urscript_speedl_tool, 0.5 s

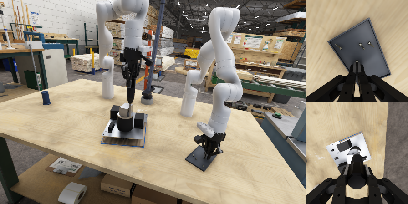R -79 194 669, 0 100 1, -39 1 -92, 34. L 307 473 554, 0 100 0, -35 0 94, 2. Camera 501, 4 39 92, 99 -10 0

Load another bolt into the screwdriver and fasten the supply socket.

speedl(in_tool([0.003, 0.000, -0.038, 0.00, 0.00, 0.00]), a=5) # right
rq_move(183) # right
speedl(in_tool([0.005, 0.005, -0.029, -0.01, 0.02, 0.03]), a=5) # left
rq_move(255) # left
